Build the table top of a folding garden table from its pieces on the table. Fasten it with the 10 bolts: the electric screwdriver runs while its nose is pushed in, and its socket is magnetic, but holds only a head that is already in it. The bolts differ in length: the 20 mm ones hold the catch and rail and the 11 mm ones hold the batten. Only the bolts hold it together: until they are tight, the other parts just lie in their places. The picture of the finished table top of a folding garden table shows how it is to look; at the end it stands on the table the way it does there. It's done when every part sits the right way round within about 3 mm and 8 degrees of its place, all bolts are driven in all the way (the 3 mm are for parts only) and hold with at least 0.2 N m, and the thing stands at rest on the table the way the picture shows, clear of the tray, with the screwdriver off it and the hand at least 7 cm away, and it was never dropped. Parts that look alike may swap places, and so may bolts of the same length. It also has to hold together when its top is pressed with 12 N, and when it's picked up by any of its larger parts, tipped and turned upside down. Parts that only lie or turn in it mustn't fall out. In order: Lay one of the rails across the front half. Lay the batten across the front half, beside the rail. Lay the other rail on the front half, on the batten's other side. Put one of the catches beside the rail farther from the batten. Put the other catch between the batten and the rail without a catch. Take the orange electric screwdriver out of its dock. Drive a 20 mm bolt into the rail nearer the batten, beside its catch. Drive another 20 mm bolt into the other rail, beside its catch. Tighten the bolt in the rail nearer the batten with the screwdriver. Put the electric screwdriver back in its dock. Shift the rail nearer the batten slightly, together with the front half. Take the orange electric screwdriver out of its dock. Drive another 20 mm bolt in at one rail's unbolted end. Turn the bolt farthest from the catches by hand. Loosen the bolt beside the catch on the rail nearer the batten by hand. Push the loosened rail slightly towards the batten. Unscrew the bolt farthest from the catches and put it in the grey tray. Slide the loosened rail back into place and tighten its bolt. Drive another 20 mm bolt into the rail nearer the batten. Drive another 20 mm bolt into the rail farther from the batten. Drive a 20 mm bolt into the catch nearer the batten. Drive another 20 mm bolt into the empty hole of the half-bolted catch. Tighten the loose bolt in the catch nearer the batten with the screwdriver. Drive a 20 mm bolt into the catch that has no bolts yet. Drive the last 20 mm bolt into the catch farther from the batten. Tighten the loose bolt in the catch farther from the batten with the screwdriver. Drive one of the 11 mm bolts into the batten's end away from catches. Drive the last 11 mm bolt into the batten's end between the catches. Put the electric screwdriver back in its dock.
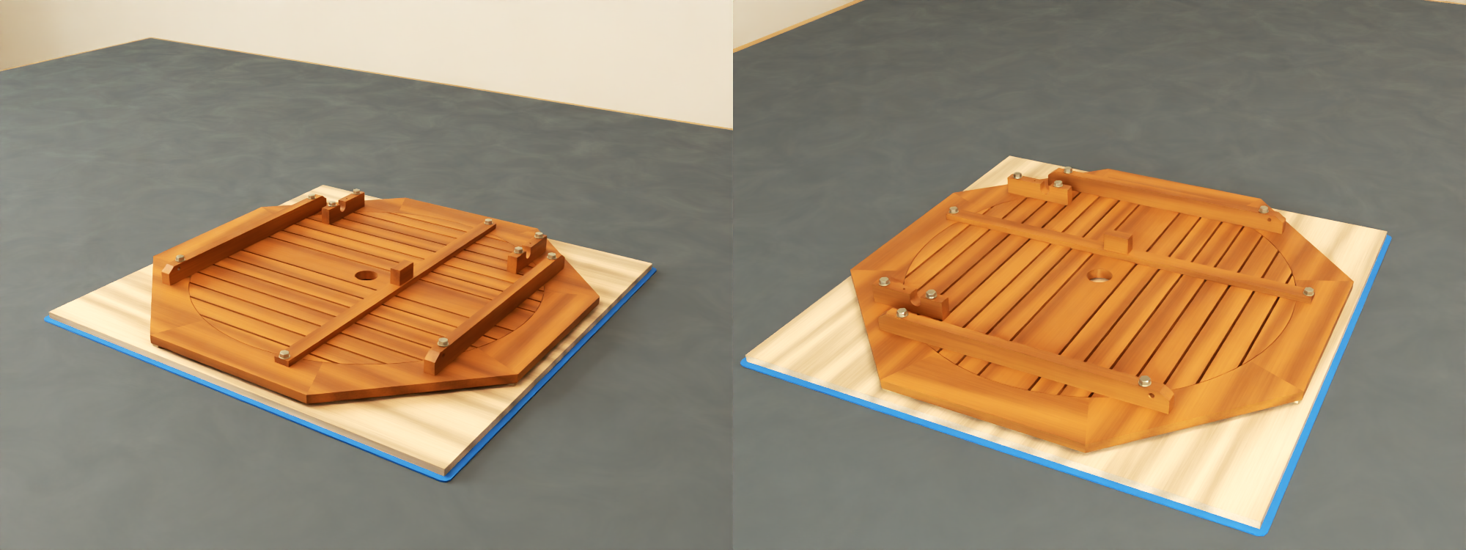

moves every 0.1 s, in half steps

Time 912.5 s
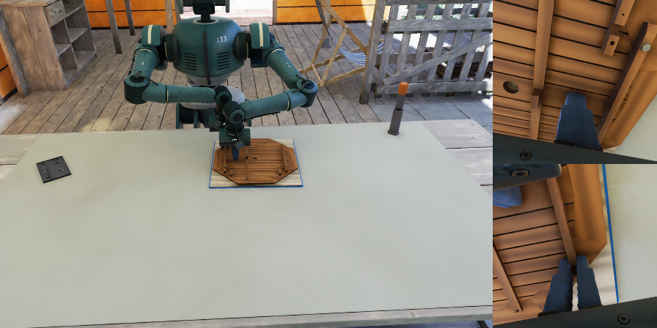C535 R476699570500600499400500496007e404631557 L489698548499598521400500499000e553645576

hold
hold
R500500496
R502496496500498498500
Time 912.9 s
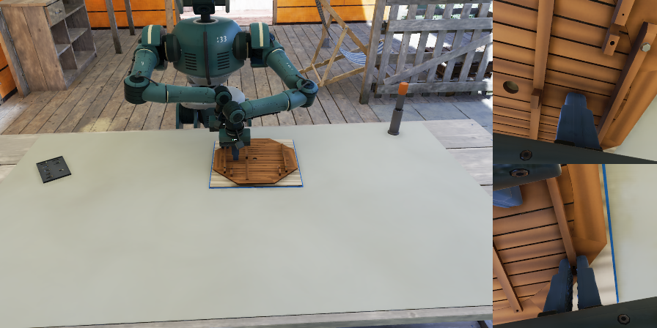C535 R476699570500600499400500496007e404631557 L489698548499598521400500499000e553645576

R502494496
hold
R502492496500500498500
hold
